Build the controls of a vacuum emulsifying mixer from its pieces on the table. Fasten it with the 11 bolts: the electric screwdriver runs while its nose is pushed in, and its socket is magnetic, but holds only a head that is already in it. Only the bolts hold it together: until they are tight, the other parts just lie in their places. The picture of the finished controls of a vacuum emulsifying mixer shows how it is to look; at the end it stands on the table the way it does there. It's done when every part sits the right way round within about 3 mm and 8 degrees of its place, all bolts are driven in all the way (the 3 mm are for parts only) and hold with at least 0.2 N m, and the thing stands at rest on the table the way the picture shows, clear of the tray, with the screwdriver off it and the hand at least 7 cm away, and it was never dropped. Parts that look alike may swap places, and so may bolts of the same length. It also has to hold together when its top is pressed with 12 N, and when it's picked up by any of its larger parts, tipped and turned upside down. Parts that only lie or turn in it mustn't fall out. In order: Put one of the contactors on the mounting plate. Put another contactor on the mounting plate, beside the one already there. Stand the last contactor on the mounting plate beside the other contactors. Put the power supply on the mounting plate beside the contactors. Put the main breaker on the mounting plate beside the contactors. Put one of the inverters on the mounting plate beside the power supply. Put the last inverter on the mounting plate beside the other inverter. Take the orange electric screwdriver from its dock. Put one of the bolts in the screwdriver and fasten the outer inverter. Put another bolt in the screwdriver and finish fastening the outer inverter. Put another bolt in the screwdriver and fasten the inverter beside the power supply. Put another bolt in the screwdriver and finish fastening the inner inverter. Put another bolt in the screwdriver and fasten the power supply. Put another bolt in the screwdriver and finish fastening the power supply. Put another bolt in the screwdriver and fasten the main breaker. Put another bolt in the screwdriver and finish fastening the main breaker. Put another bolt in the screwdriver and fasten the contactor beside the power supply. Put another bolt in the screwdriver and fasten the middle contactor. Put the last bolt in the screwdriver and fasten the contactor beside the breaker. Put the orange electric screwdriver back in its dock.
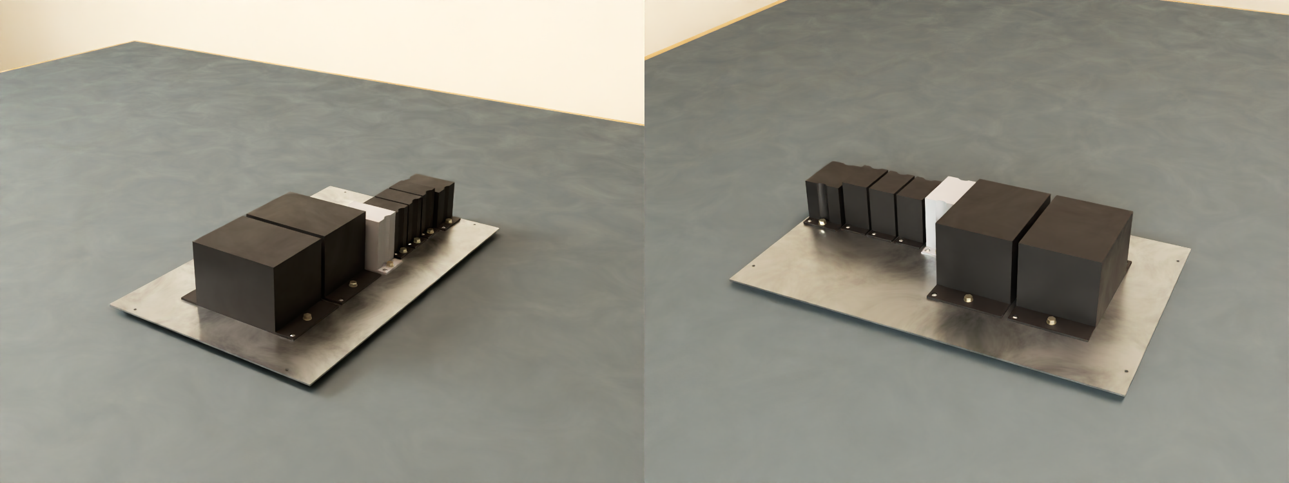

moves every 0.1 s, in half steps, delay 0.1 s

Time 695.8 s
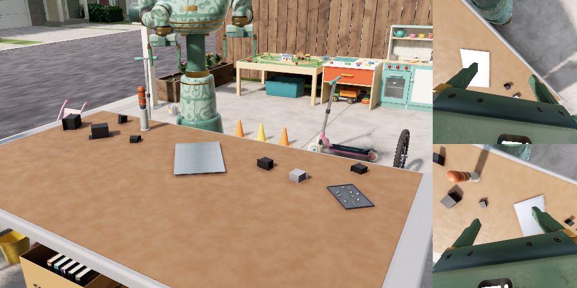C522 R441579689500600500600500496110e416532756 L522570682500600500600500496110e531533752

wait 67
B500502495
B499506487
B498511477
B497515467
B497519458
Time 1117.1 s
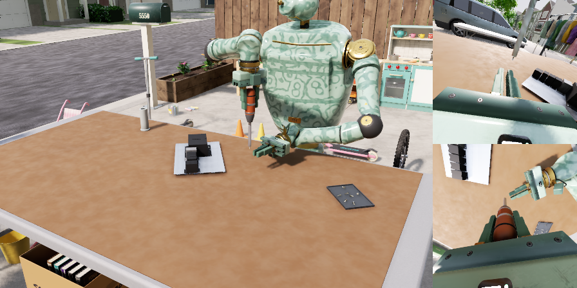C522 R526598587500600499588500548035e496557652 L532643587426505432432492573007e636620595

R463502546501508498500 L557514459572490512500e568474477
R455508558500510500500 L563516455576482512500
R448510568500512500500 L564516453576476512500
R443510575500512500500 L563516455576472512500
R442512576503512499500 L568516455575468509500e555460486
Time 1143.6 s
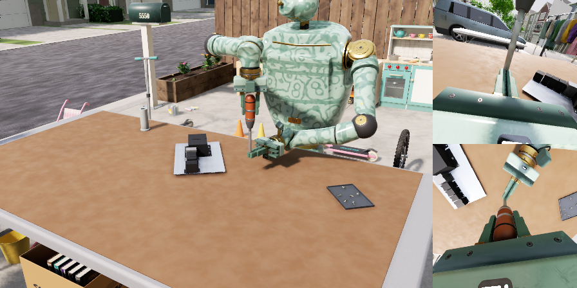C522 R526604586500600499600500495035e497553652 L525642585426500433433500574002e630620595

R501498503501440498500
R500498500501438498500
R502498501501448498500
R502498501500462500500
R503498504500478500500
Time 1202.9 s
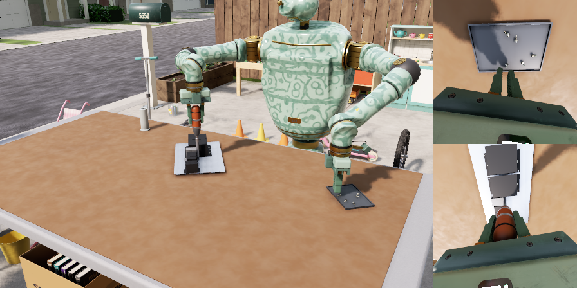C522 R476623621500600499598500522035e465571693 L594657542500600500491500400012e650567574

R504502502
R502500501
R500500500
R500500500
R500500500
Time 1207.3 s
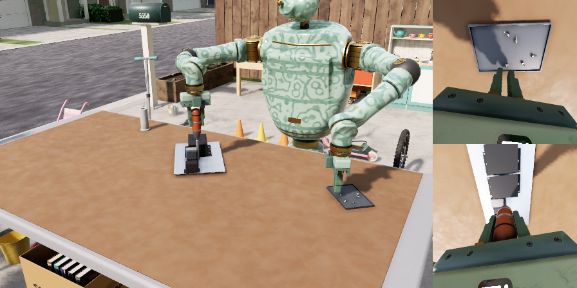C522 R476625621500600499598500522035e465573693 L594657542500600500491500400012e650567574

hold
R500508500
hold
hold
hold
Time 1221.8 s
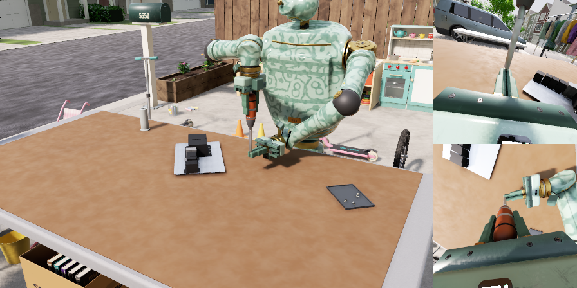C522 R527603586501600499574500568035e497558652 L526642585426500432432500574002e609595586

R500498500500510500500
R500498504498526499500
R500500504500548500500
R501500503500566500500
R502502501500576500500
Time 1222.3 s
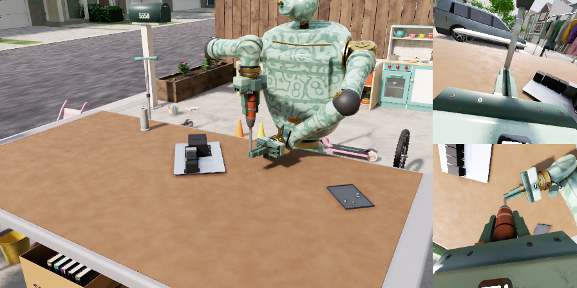C522 R526603585501600500588499547035e497556652 L526642585426500432432500574002e609595586

R502502501500580500500
R502498501500582500500
R502498501500582500500
R501498503500584500500
R501498503500586500500
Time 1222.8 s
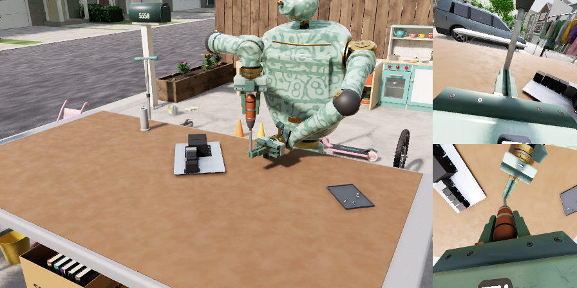C522 R527603585500600499597500476035e498550652 L526642584426500432432500574001e609595586

R501498503500584500500
R502498501500578500500
R502498501500570500500
R502498501500546500500
R502498501500514500500
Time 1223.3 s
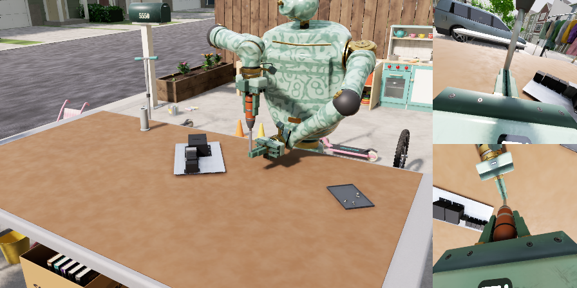C522 R527603585500600499559500419035e500544653 L526642584426500432432500574002e609595586

R501500503500478500500
R501500503500446500500
R499500502500426500500
R499498502500416500500
R499498502500420500500
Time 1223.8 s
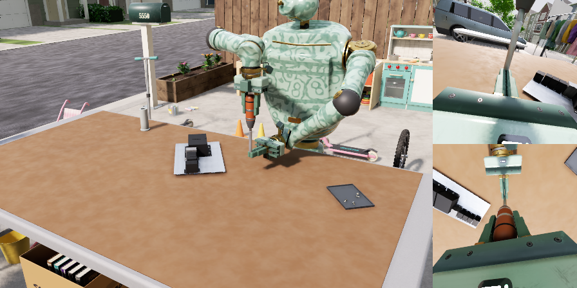C522 R527603585500600499584500446035e499547653 L526642584426500432432500574001e609595586

R501498503500432500500
R501498503500452500500
R502500501500476500500
hold
hold
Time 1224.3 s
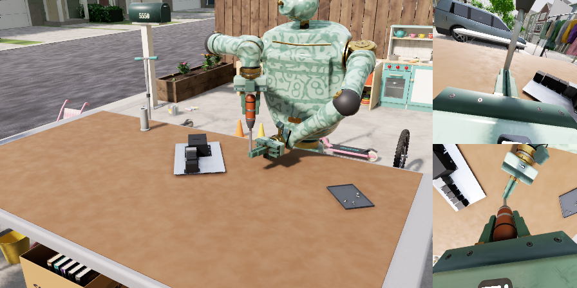C522 R527603585500600499599499488035e497551652 L526642584426500432432500574001e609595586

hold
hold
R501498503500496500500
R501498503500486500500
R499496502500470500500
R500496500500452500500
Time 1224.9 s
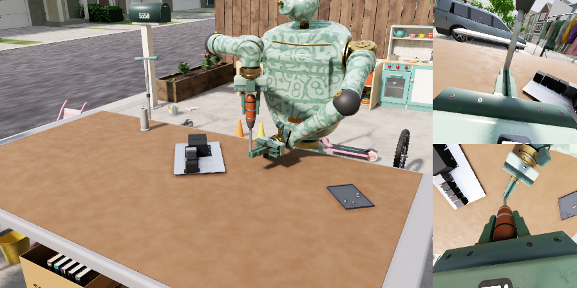C522 R527603586500600499600500495035e497552652 L526642584426500432432500574002e609595586

R500498500500442500500
R502498501500438500500
R501498503500446500500
R501498503500462500500
R499498502500478500500
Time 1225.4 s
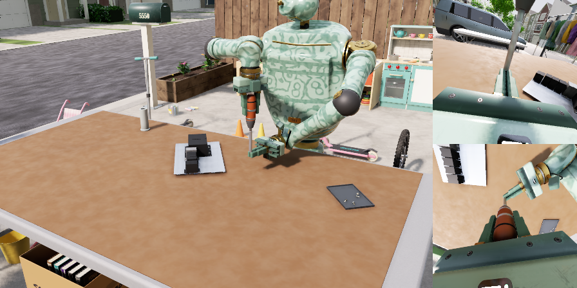C522 R527603585501600499591500542035e497556652 L526642584426500432432500574002e609595586

hold
hold
R502496501
hold
hold
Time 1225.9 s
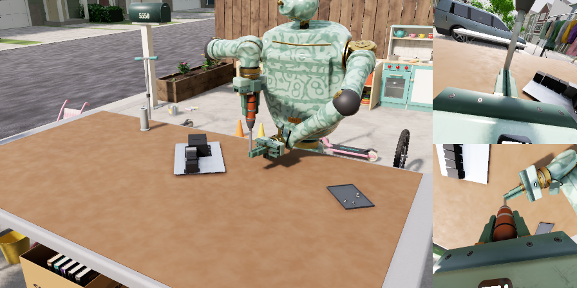C522 R526603585501600499588500548035e497557652 L526642584426500432432500574001e609595586

hold
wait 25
L500500500500500500514
L500500500500500500508
R501498503
L501498503
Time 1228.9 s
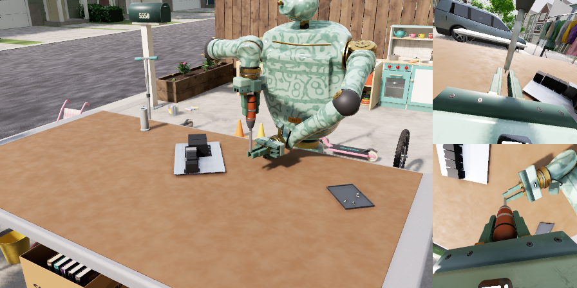C522 R527603585501600499588500548035e497557652 L526642584426500432432500574008e609595586

L503498504
R500492500 L509498509
R500484500 L517498515
R500474500 L525500516505500503500
R499470502 L532502513513500506500
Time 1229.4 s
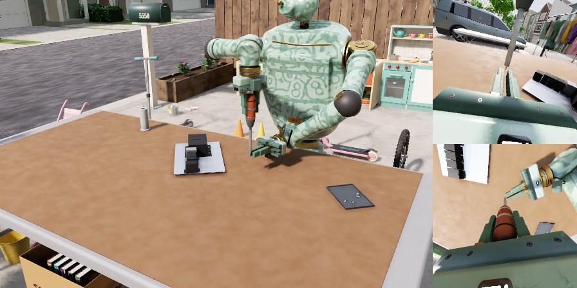C522 R526602585501600499588500548035e497556652 L528642586426500432432500574008e610596586

R492470503 L533504496528498511500
R485476504500504500500 L532506480543498516503
R473488505500508500500 L534508465556494522500
R464500505500510500500 L539510459568490525500e562474472
R450506507500512500500 L545510457571486527500
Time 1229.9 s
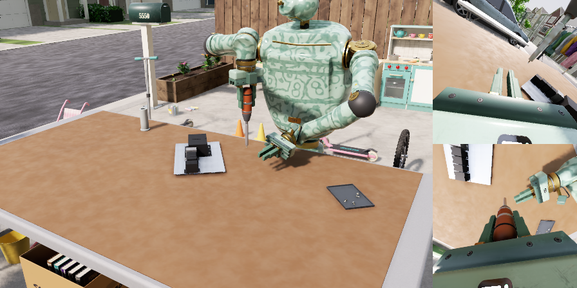C522 R522597586501600499590500544035e496553653 L537644582428514433433465565011e621596582

R440510509500514500500 L545510457571484527500
R433512510500516500500 L547512458572480525500
R430512511500518500500 L547512458572476525500e570472487
R430512511500520500500 L547512458570472524500
R428514512499520502500 L547510458568468524500
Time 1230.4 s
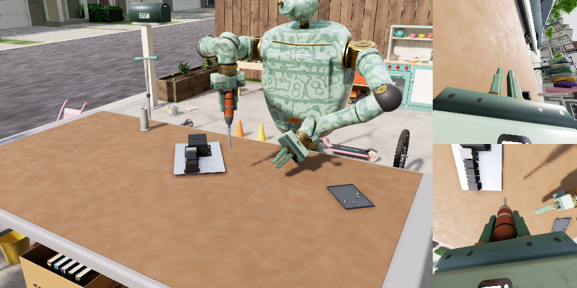C522 R506601588501600499595499531035e489555658 L549647571433540438440421514011e640589577

R427514510499518502500 L547510461568464521500
R427514510500518500500 L546510460566462520500
R427514510500518500500 L546510460564458519500e546474502
R426514511500520500500 L550510460563454517500
R426514511499520502500 L550510460559452515500
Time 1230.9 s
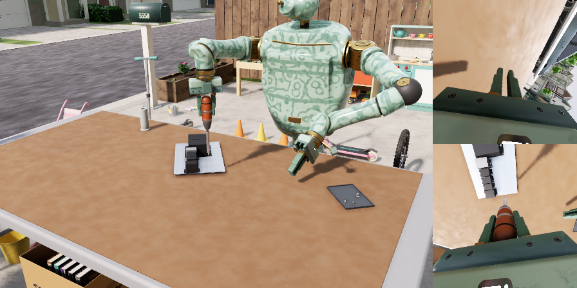C522 R486605590501600499599499515035e484558662 L561650560443563447464423447011e655584576

R429514510499518502500 L549510461558450514500
R436512509500516500500 L549508461557446511500
R445512509500514500500 L549506461554444508500
R455514505499512502500 L551508462552442507500
R468518502499508502500 L551510462550440506500e508480497
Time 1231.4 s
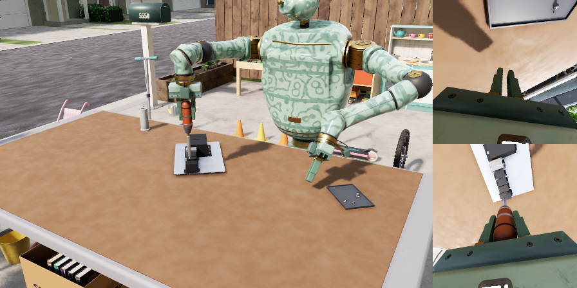C522 R469610592501600499600499500035e482561664 L574653550457581460508459409011e663579577

R479526501500506500500 L550510460547436504500
R488534503 L549508461544434501500
R495534502 L548506463543434498500
R498530504 L548506463540432495500
R499520502 L549508461537430493500
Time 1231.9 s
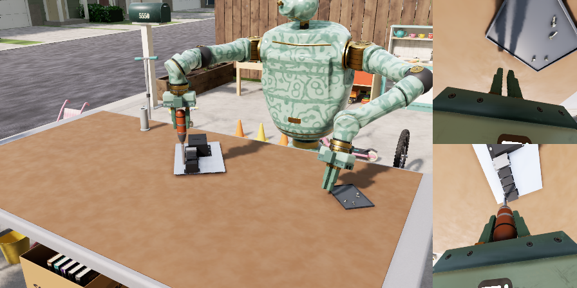C522 R465618592501600499600499496035e482566663 L586655539474594476561497421011e663575577

R499512502 L550506460533428491500e470492493
R502502501 L549506461532428489500
L548504463528430487500
L543504470522438486500
L534500474515450487500
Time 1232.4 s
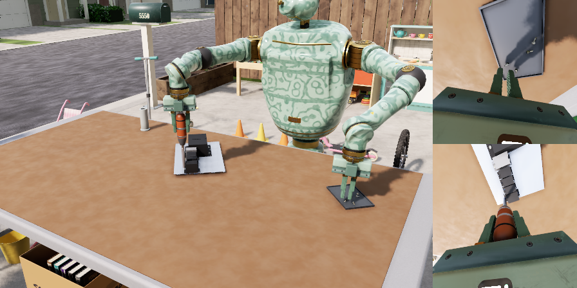C522 R465621592501600499600499496035e482567663 L599657529493600494596506474011e656574575

L524498482510464489500
L516498490505478494500
L509500495502490496500
hold
L500500500500500500500
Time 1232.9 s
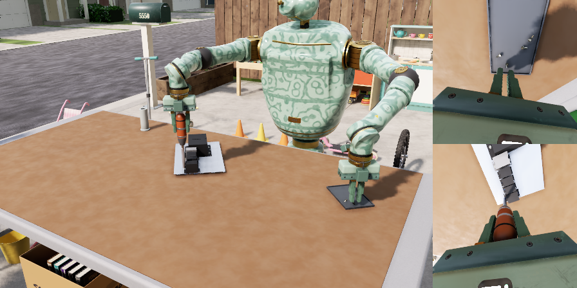C522 R465621592501600499600499496035e482567663 L604657525500600500600500498011e650575574

L499498502
hold
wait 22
R504498502
R506498501
R506500501
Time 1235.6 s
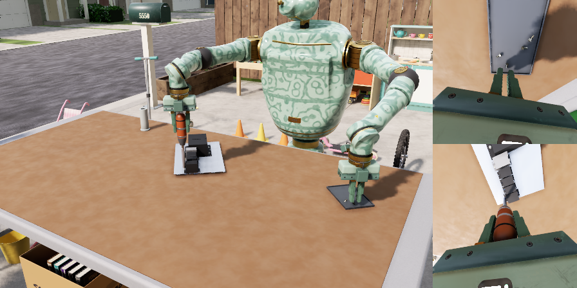C522 R465621592501600499600499496035e482567663 L604657525500600500600500498011e650575574

R504502500
R504504502
R501504503
R501502503
R502502501
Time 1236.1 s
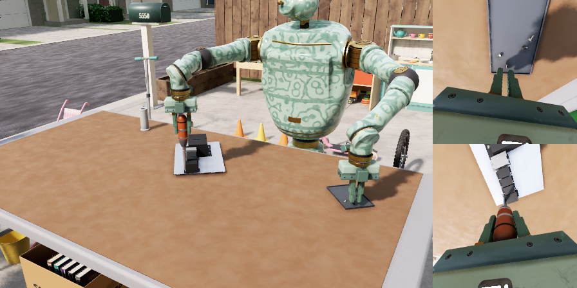C522 R466623592501600499600499496035e482568664 L604657525500600500600500498011e650575574

hold
R501500498
hold
R498500499
R497500501
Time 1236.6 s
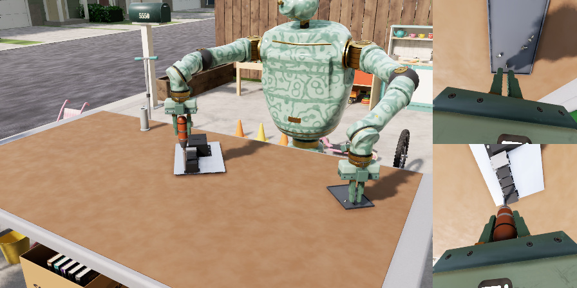C522 R466624592501600500600499496035e483569663 L604657525500600500600500498011e650575574

R498500504
hold
R500500504
R501498503
R500498500
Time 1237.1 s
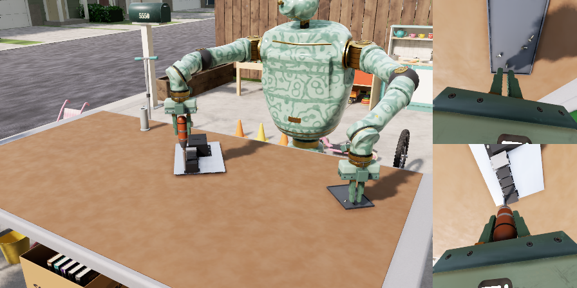C522 R466624593501600499600499496035e482569664 L604657525500600500600500498011e650575574

hold
hold
hold
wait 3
R500502500
R500508500
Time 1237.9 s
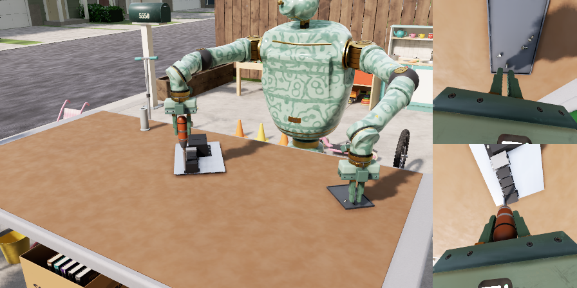C522 R466624592501600499600499496035e482569664 L604657525500600500600500498011e650575574

R500512500
R499510502
R499510502
hold
hold
